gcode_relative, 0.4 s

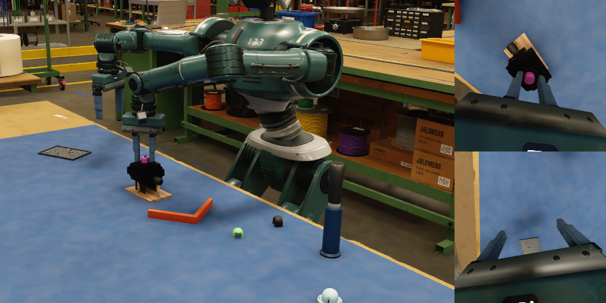R 374 -321 940, 0 0 -100, 87 49 0, 104. L 408 -64 866, 0 0 -100, 68 -74 0, 31. Base. Camera 1231 1306 1377, -60 -74 -30, -78 63 2

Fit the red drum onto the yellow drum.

T2 G91 G1 X-0.1 Y7.4 Z25.7
